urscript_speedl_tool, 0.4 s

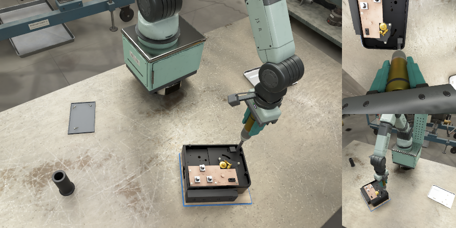R 286 608 429, 3 100 3, -29 -2 96, 34. Camera 829, 6 80 60, 100 -8 0

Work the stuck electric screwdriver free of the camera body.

speedl(in_tool([0.000, 0.000, 0.000, 0.00, 0.00, 0.00]), a=5)
rq_move(191)
